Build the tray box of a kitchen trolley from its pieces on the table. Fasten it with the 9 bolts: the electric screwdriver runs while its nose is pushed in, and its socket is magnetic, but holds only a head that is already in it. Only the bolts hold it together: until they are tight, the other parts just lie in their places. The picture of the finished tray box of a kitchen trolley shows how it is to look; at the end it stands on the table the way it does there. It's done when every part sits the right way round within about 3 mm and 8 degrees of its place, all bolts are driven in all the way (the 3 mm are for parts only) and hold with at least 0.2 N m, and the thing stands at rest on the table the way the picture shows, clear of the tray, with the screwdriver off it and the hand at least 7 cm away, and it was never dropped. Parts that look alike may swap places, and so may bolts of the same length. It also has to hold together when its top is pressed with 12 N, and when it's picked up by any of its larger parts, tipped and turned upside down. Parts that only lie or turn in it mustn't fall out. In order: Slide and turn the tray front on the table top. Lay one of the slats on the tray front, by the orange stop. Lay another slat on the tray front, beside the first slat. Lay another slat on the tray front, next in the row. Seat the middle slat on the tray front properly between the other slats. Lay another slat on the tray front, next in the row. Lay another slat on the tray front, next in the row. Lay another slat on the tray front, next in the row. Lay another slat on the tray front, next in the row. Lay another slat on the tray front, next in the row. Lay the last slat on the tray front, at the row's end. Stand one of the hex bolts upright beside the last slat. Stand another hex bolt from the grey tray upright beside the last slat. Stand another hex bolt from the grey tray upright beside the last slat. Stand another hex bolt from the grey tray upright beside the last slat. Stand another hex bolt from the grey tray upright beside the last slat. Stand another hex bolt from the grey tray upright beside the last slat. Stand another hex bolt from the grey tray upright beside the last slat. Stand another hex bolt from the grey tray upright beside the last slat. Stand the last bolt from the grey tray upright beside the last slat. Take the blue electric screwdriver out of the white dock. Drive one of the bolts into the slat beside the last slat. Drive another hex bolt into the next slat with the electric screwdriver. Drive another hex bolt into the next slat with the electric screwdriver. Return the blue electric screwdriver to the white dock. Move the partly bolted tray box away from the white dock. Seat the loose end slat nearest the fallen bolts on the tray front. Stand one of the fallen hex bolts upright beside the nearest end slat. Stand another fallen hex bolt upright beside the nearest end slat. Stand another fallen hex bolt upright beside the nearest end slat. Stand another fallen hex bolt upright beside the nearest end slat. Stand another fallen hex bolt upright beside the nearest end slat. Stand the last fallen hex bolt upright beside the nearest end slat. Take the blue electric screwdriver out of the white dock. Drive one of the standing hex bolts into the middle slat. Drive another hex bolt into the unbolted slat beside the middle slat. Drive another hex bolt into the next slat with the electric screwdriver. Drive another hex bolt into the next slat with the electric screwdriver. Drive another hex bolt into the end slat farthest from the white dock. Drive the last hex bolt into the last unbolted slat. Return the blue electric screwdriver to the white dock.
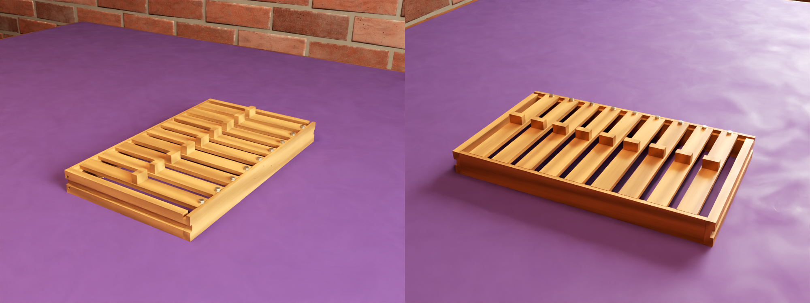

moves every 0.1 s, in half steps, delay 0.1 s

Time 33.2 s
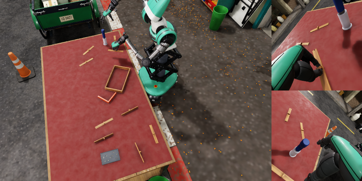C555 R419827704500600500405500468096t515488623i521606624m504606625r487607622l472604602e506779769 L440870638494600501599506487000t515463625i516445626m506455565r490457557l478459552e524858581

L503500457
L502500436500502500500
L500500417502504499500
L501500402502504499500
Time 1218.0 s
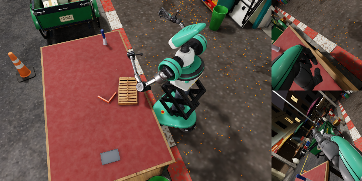C555 R559809708401496486486497599000t564596580i523580605m505584611r487578605l468568591e655861637 L491873601504600494501494400002t518466606i519441608m507457574r490460566l479461559e513857507

B526457499
B521465500
B515473500
B510483500
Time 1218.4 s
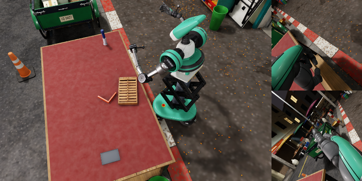C555 R564810730401496486486497599000t564596580i523580605m505584611r487578605l468568591e660861658 L496874623504600494501494400002t518466606i519441608m507457574r490460566l479461559e517857529

hold
hold
hold
hold
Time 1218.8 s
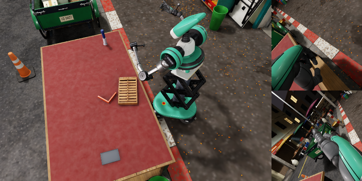C555 R565810735401496486486497599000t564596580i523580605m505584611r487578605l468568591e661861663 L496873628504600494501494400002t518466606i519441608m507457574r490460566l479461559e518857534

hold
hold
hold
hold
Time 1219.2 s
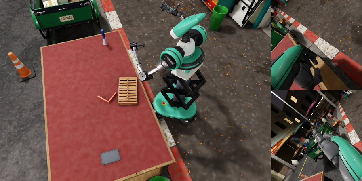C555 R565810735401496486486497599000t564596580i523580605m505584611r487578605l468568591e661861663 L497873628504600494501494400002t518466606i519441608m507457574r490460566l479461559e518857534

hold
hold
hold
L499500498
L492500493
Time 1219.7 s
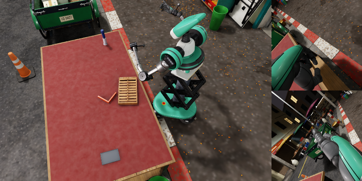C555 R565809734401496486486497599000t564596580i523580605m505584611r487578605l468568591e661861663 L496873628504600494501494400002t518466606i519441608m507457574r490460566l479461559e518857534

L481502488500502500500
L465506479503506501500
L450508469503508501500
L437510458503510501500
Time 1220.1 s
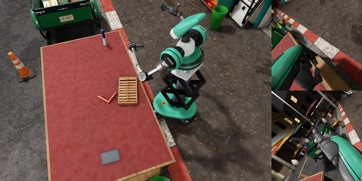C555 R565809734401496486486497599000t564596580i523580605m505584611r487578605l468568591e661861663 L492874625503600495499495400002t518466606i519441608m507457574r490460566l479461559e518856532

L426510452503510501500
L422512448503510501500
L420510449505510501500
L420510449505512501500
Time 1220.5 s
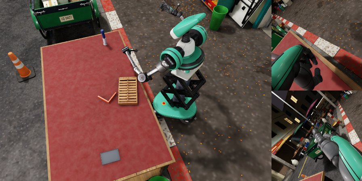C555 R565809734401496486486497599000t564596580i523580605m505584611r487578605l468568591e661861663 L477877615503600497491497400002t518466606i519441608m507457574r490460566l479461559e515853527

L420512449504512502500
L419512452503510501500
L420512454503510501500
L422512453504512502500
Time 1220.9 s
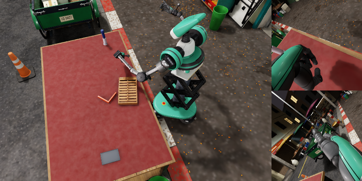C555 R565809734401496486486497599000t564596580i523580605m505584611r487578605l468568591e661861663 L459879605502600500483501401002t518466606i519441608m507457574r490460566l479461559e512848527

L426512452504510502500
L434510457503508501500
L445508465501508502500
L462504478501506502500
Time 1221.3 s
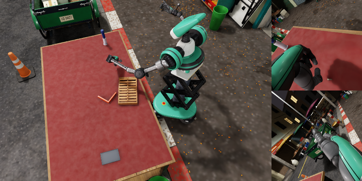C555 R565809734401496486486497599000t564596580i523580605m505584611r487578605l468568591e661861663 L443882595502600503476504403002t518466606i519441608m507457574r490460566l479461559e507841533

L479502487
L492502493
hold
hold
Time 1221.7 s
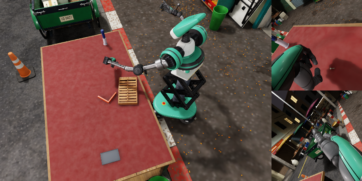C555 R565809734401496486486497599000t564596580i523580605m505584611r487578605l468568591e661861663 L438883591502600504473504404002t518466606i519441608m507457574r490460566l479461559e504836537

hold
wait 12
L502502499500502500500t500501500i500499500
L507512496500504500500
L517526493500504500500
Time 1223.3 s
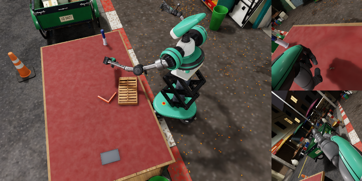C555 R565809734401496486486497599000t564596580i523580605m505584611r487578605l468568591e661861663 L438883591501600504472504404002t518466606i519441608m507457574r490460566l479461559e504836537

L524540489500506500500
L525544488500508500500
L520538491
L511528496500502500500
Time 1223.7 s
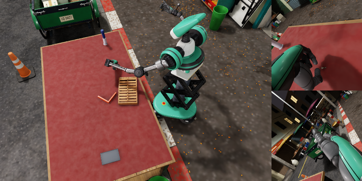C555 R565809734401496486486497599000t564596580i523580605m505584611r487578605l468568591e661861663 L442891589501600503468504405003t518466606i519440608m507457574r490460566l479461559e507841533

L504518500
L500510500
hold
hold
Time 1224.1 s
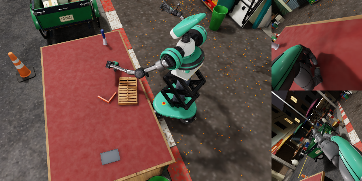C555 R565809734401496486486497599000t564596580i523580605m505584611r487578605l468568591e661861663 L444895589501600503467504406003t518466606i519440608m507457574r490460566l479461559e508843533

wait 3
L502500499
L502502499
L500504500
hold
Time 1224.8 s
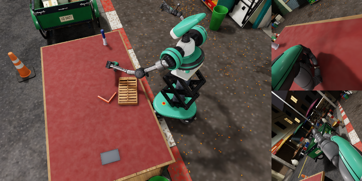C555 R565809734401496486486497599000t564596580i523580605m505584611r487578605l468568591e661861663 L444896589501600503467504406003t518466606i519440608m507457574r490460566l479461559e508843533

L500502500
L500502500
L500502500
L500502500
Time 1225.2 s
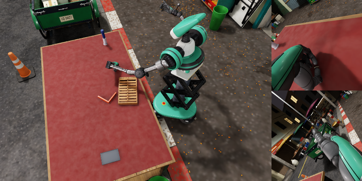C555 R565809734401496486486497599000t564596580i523580605m505584611r487578605l468568591e661861663 L444897589501600503467504406003t518466606i519440608m507457574r490460566l479461559e508843533

hold
L500500500i499499500
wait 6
Lt500495500i501505500
hold
Li501505500
L500502500i500505500
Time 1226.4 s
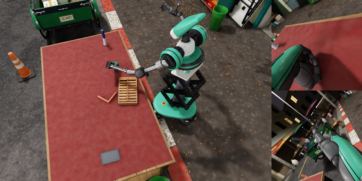C555 R565809734401496486486497599000t564596580i523580605m505584611r487578605l468568591e661861663 L444897589501600503467504406000t518462606i519444608m507457574r490460566l479461559e508843533

Li500505500
Lt500499500
Lt500497500
Lt500500499
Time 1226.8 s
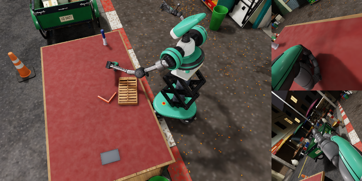C555 R565809734401496486486497599000t564596580i523580605m505584611r487578605l468568591e661861663 L444897589501600503467504406000t518461606i519448608m507457574r490460566l479461559e508843534

Lm500500499r500500499l500500499
Lm500500498r500500498l500500498
Lt500499500
Lm500500498
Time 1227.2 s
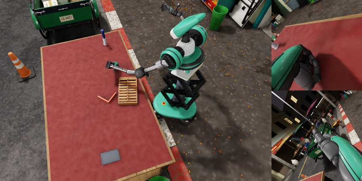C555 R565809734401496486486497599000t564596580i523580605m505584611r487578605l468568591e661861663 L444897589501600503467504406000t517462606i519448608m507457573r490460564l479461558e508843534

hold
Lr500500499
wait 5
Li500501499
hold
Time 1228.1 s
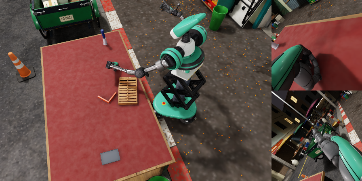C555 R565809734401496486486497599000t564596580i523580605m505584611r487578605l468568591e661861663 L444897589501600503467504406000t517462606i519448608m507457571r491460563l479461557e508843534

hold
hold
Le508512514
hold
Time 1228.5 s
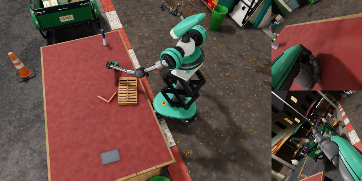C555 R565809734401496486486497599000t564596580i523580605m505584611r487578605l468568591e661861663 L444897589501600503467504406000t517461606i519448607m507457571r491460563l479461557e508843534

hold
L502498499i500501500
L502496499
L500490500
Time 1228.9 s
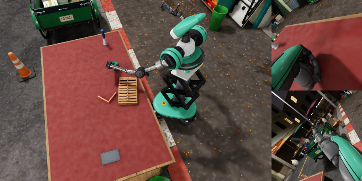C555 R565809734401496486486497599000t564596580i523580605m505584611r487578605l468568591e661861663 L444897589501600503467504406000t517461606i519448608m507457571r491460563l479461557e508844535

L500484500
L500474500
L500464500
L499448498
